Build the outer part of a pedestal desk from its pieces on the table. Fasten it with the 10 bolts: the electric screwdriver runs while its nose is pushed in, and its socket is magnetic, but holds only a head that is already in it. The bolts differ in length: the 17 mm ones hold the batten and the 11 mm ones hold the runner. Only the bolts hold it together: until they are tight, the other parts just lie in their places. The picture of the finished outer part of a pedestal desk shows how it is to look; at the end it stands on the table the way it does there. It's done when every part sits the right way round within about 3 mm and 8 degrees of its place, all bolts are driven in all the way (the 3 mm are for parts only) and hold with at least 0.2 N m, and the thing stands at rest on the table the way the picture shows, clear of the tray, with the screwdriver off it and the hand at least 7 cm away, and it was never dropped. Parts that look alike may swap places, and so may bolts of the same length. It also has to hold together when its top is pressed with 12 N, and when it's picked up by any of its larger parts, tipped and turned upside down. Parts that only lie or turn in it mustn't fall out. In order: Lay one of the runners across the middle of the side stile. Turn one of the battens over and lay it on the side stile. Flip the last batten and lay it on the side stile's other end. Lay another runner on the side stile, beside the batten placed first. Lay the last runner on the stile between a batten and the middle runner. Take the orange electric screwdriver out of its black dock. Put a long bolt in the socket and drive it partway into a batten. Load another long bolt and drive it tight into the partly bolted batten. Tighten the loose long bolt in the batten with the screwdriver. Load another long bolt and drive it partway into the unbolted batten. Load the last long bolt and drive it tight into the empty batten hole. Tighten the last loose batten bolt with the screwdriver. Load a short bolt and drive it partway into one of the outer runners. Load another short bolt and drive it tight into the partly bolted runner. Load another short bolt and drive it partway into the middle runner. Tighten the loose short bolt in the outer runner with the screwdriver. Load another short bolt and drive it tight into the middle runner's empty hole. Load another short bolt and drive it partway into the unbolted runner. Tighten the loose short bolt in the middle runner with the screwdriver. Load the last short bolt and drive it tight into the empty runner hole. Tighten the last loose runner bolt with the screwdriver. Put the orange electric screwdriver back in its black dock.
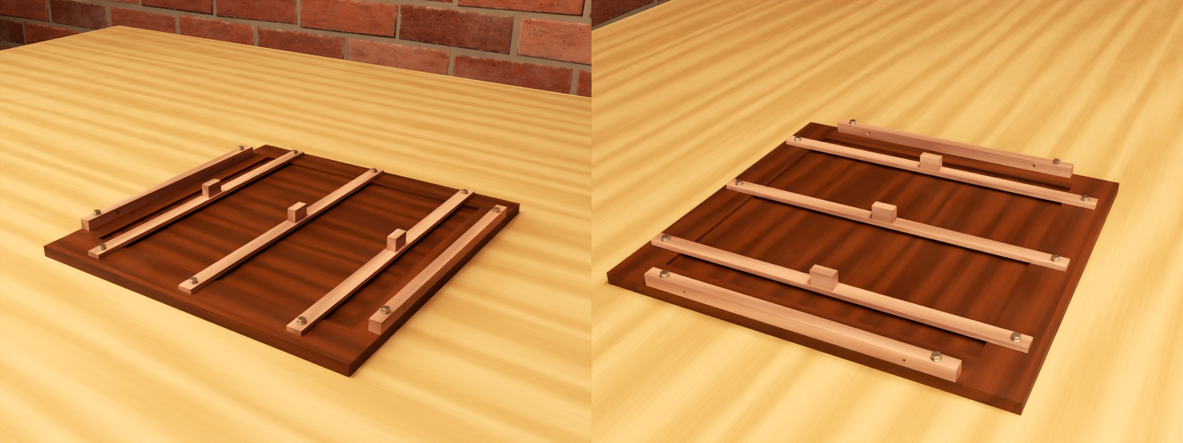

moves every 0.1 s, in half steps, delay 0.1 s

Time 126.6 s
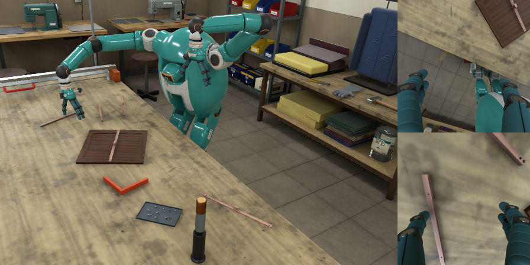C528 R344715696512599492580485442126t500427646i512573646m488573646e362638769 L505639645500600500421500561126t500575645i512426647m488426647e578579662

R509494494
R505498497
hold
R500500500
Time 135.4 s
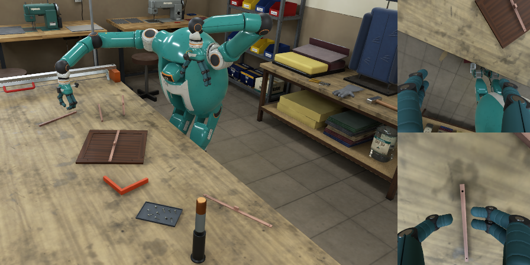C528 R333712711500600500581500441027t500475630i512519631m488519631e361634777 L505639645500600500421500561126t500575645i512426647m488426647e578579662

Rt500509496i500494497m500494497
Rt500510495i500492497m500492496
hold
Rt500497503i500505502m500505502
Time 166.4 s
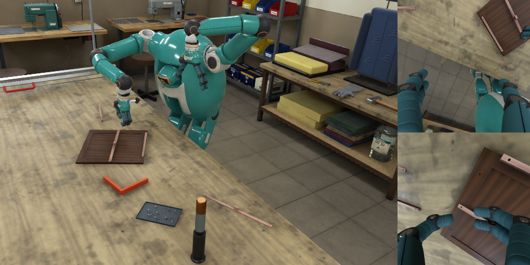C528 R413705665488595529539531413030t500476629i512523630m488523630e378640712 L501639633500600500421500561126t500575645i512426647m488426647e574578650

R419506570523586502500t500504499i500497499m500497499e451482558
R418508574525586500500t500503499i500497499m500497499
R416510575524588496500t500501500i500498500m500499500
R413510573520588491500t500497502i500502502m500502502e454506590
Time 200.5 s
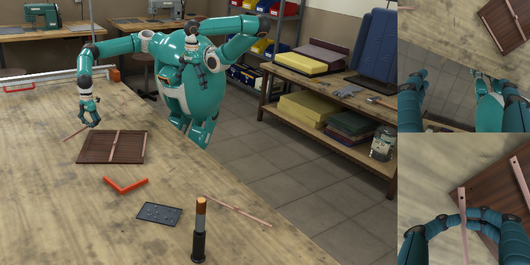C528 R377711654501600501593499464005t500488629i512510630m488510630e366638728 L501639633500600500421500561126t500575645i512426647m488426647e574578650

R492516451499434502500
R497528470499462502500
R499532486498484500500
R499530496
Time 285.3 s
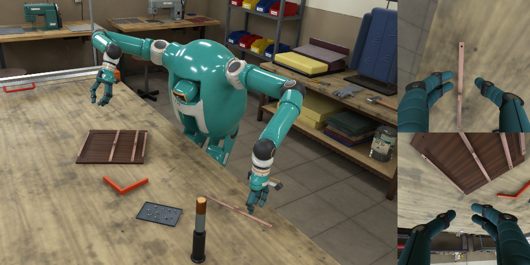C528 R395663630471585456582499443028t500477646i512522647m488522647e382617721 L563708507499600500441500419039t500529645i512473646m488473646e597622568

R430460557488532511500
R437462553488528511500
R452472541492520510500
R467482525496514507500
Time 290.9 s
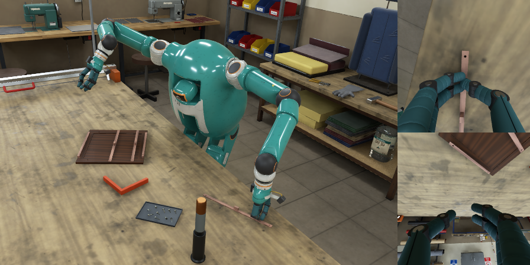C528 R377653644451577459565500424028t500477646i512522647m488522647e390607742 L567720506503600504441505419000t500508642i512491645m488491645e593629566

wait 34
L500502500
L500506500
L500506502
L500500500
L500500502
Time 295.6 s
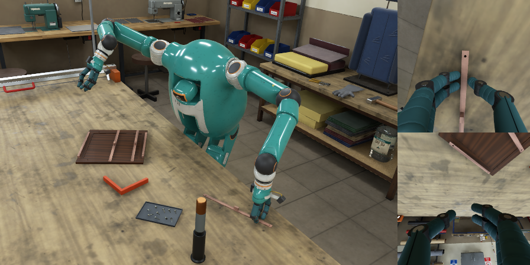C528 R377653644451577459565500424028t500477646i512522647m488522647e390607742 L567720506503600504441505419011t500515645i512486646m488486646e593629566

Lt500483493i500512495m500512495
Lt500481491i500515494m500515494
Lt500489494i500510496m500510496
Lt500489494i500510496
L502504500t500488494m500510496
Lt500487493i500510496
Lt500486492i500511495m500511495
hold
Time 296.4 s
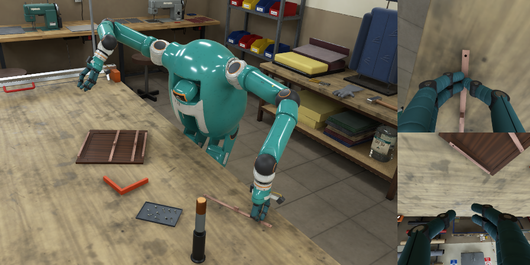C528 R377653644451577459565500424028t500477646i512522647m488522647e390607742 L567720506503600505441506419000t500506642i512493644m488493644e593630565

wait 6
L500502500
L502492500
L502476500
L502456500
L498442500
L498442500
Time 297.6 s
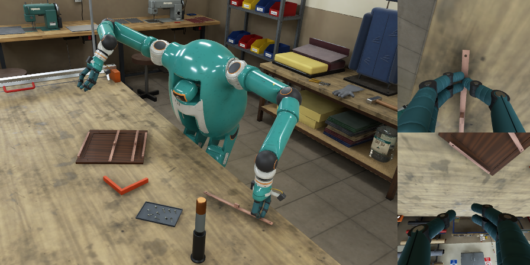C528 R377653644451577459565500424028t500477646i512522647m488522647e390607742 L567715506503600505441506419000t500506642i512493644m488493644e594627566

L500458500
L501476498
L500490500
L500498500
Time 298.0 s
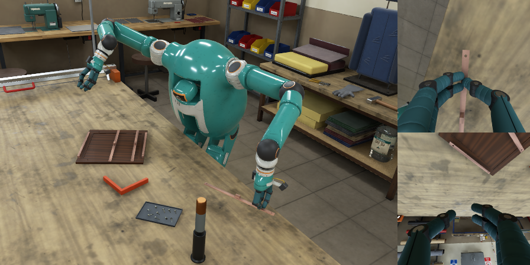C528 R377653644451577459564500424028t500477646i512522647m488522647e390607742 L567706506503600505441506419000t500506642i512493644m488493644e596623567

hold
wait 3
B502497493
B505492479
B509485462
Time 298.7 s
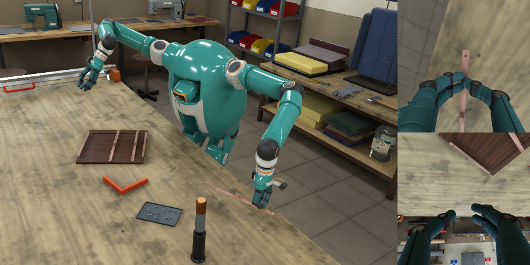C528 R376653646450576459563500423028t500477646i512522647m488522647e390607745 L564705506503600505440505420000t500506642i512493644m488493644e591623566

L494498501500500498500 B513479448
L496498501 B515476439
B516474435
B516475435
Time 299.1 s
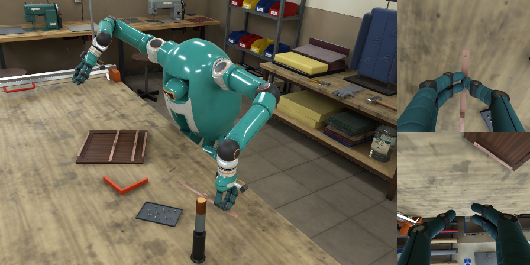C528 R362653668445577467552500415028t500477646i512522647m488522647e390607762 L529705502504600504430506429000t500506642i512493644m488493644e567623558

B514477442
B511482453
B507488468
B503494485
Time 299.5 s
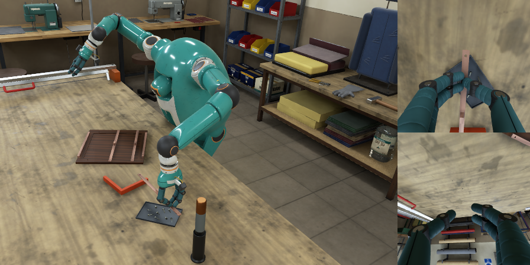C528 R349653697440577477536500407028t500477646i512522647m488522647e394607785 L484705505505600503418506443000t500506642i512493644m488493644e532623553

Li500511495
L502502500500500502500
L500500500
hold
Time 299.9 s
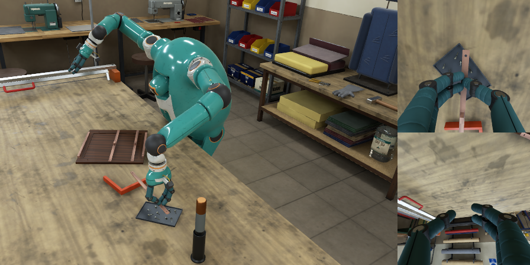C528 R349653702439577478534500406028t500477646i512522647m488522647e395607788 L479705506505600503417506445000t500506642i512493644m488493644e527623553

hold
hold
hold
hold
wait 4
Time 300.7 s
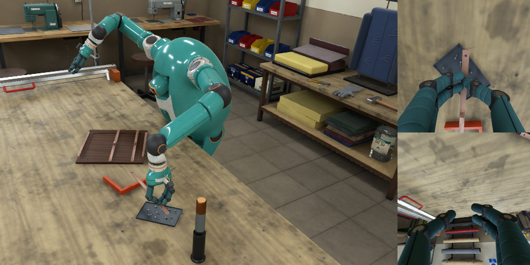C528 R349653702439577478534500406028t500477646i512522647m488522647e395607788 L478705506504600503417506445000t500506642i512493644m488493644e527623553

L495500505
L486500518500502500500
L468498535500506500500
L448500556500510500500
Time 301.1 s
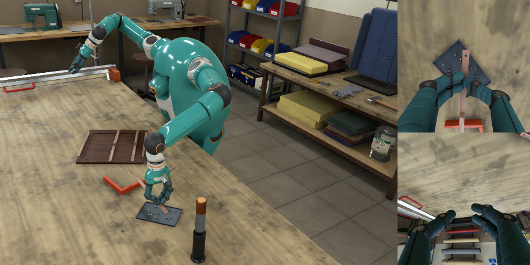C528 R349653702439577478534500406028t500477646i512522647m488522647e395607788 L475705510505600503416506446000t500506642i512493644m488493644e527622553

L434502574500512500500
L425502581500512500500
L425502581500512500500
L425502581502512500500
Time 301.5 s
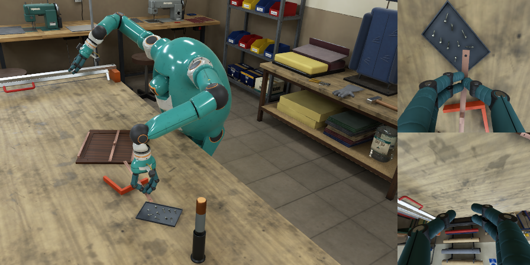C528 R349653702439577478534500406028t500477646i512522647m488522647e395607788 L459706527505600502411505454000t500506642i512493644m488493644e522624553

L428502582502512500500
L430502581500512502500e454510497
L430500581500512502500
L430496581500512500500
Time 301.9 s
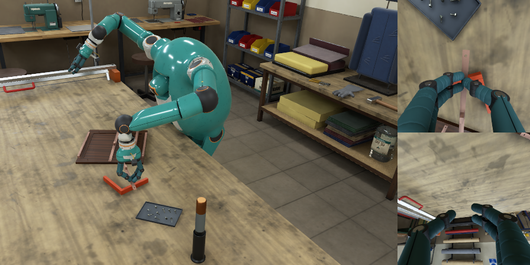C528 R349653702439577478534500406028t500477646i512522647m488522647e395607788 L445706543505600502408505462000t500506642i512493644m488493644e515626552

L428498582502514500500
L428502582500514500500
L426504582500512500500
L427502580500512500500
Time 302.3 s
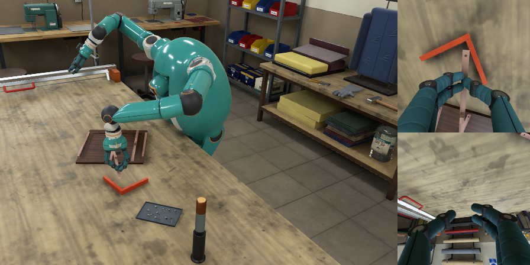C528 R349653702439577478534500406028t500477646i512522647m488522647e395607788 L427706563505600502404506472000t500506642i512493644m488493644e497631554

L427500580500512502500e421510522
L428498582500512502500
L428498582500512500500
L430500581500512500500
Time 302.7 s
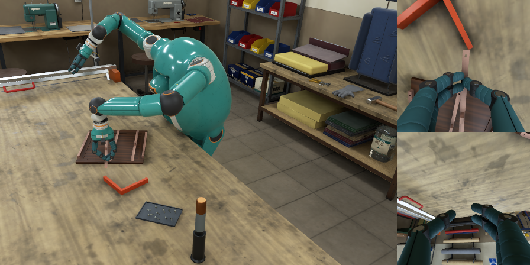C528 R349653702439577478534500406028t500477646i512522647m488522647e395607788 L413706579505600501402505480000t500506642i512493644m488493644e483633557

L431500579500514500500
L429502580500514502500
L431506577500512502500
L440512565500508500500
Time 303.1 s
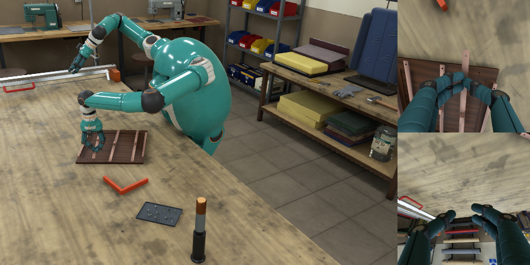C528 R349653702439577479534500406028t500477646i512522647m488522647e395607788 L398706596505600501401505490000t500506642i512493644m488493644e466636567

L456520546500506500500
L475530525
L492534510500502502500
L499528504
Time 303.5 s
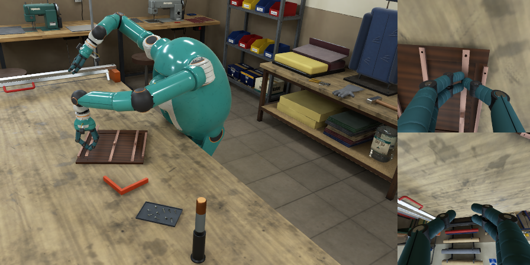C528 R349653702439577478534500406028t500477646i512522647m488522647e395607788 L389711605506600501400506494000t500506642i512493644m488493644e455640577

L500516500
hold
L500502500
hold
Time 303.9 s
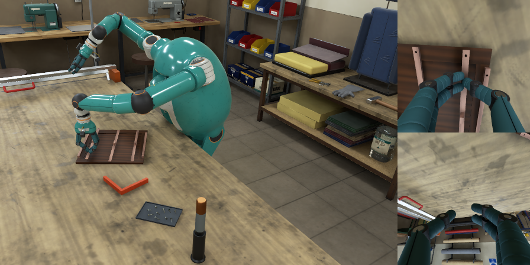C528 R349653702439577478534500406028t500477646i512522647m488522647e395607788 L389714605505600501400505494000t500506642i512493644m488493644e455642578

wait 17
Lt500487494i500510496m500510496
L502504501t500490495i500507497m500507497
L502508501t500492496i500506497m500506497
L502512501t500494497i500505498m500505498
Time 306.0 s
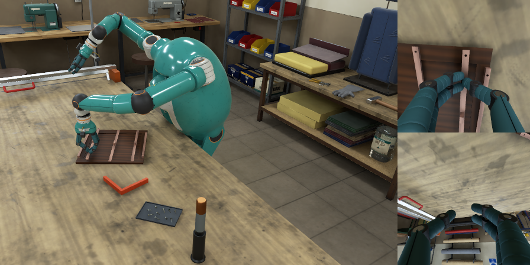C528 R349653702439577478534500406028t500477646i512522647m488522647e395607788 L390715605505600501400505494000t500506643i512493644m488493644e455642578

L500510502t500495497i500504498m500504498
L500508500
L500506498t500496498i500503499m500503499
L500506500
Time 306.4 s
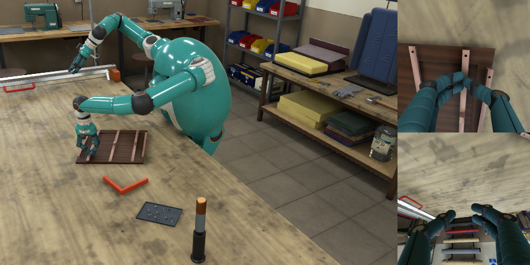C528 R349653702439577478534500406028t500477646i512522647m488522647e395607788 L390717605505600501400505494000t500506643i512493644m488493644e455643578

L502506501t500497498
Li500502499m500502499
hold
Lt500497499
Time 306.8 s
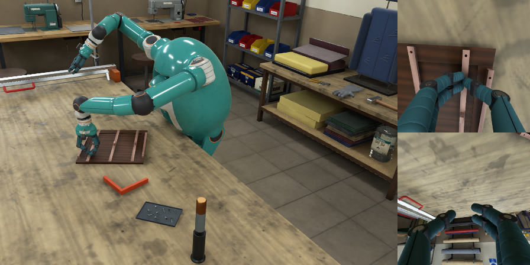C528 R349653702439577478534500406028t500477646i512522647m488522647e395607788 L390717605505600501400505494000t500507642i512493644m488493644e455643578

hold
hold
hold
hold
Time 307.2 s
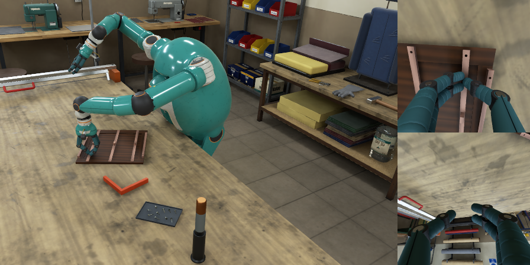C528 R349653702439577478534500406028t500477646i512522647m488522647e395607788 L390717605505600501400505494000t500507643i512493644m488493644e455643578

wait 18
Lt500499500i500501500m500501500
Lt500504501i500496501m500496501
L500502500t500508503i500493502m500493502
L500498500t500509503i500492502m500492502
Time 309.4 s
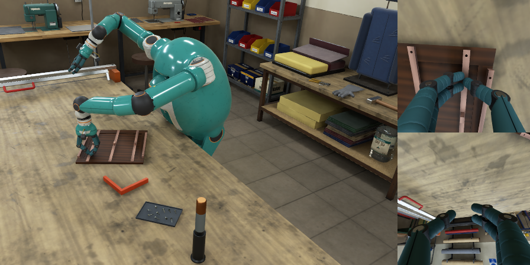C528 R349653702439577478534500406028t500477646i512522647m488522647e395607788 L390717605505600501400505494001t500508643i512491645m488491645e455643578

L500486500t500511503i500493502m500493502
L500472498t500509502
L500454498t500507500i500494500m500494500
L502442501t500502500i500497500m500497500
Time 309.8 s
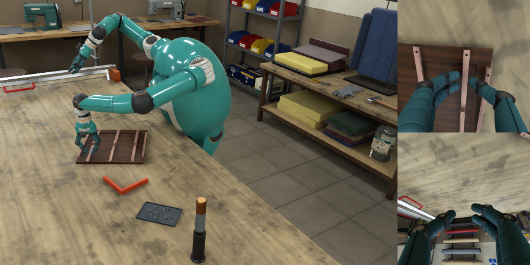C528 R349653702439577478534500406028t500477646i512522647m488522647e395607788 L390713605505600501400505494018t500519646i512484647m488484647e455642577

L502446501t500503500i500494500m500494500
L500460500t500502500i500496500m500496500
L500480498500500498500
hold
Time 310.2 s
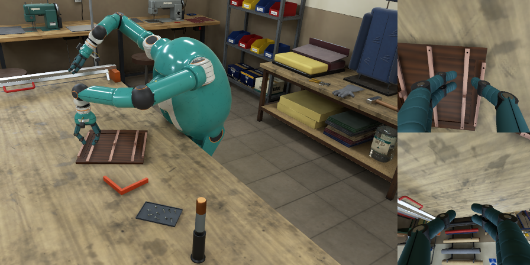C528 R349653702439577478534500406028t500477646i512522647m488522647e395607788 L390703605505600501400505494026t500522646i512479647m488479647e456636576

hold
hold
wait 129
L500496500
L500482500
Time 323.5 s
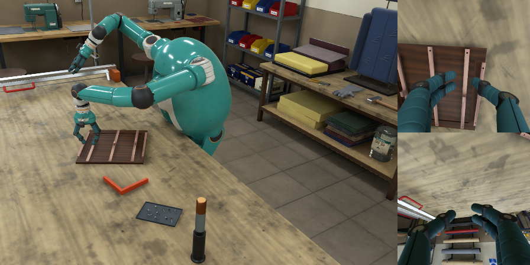C528 R349653702439577478534500406028t500477646i512522647m488522647e395607788 L390703605505600501400505494027t500523646i512478647m488478647e455636576

L500462500
L500436498
L498414499
L498404499
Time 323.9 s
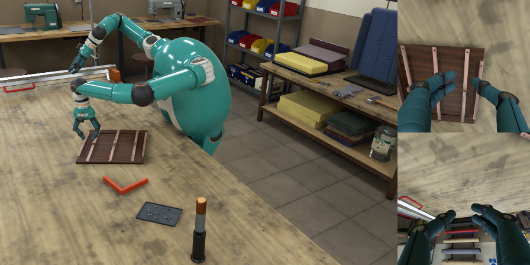C528 R349653702439577478534500406028t500477646i512522647m488522647e395607788 L390692605505600500400505494028t500523646i512478647m488478647e456629575

L498400499
L498396500
L499394504
L503402503
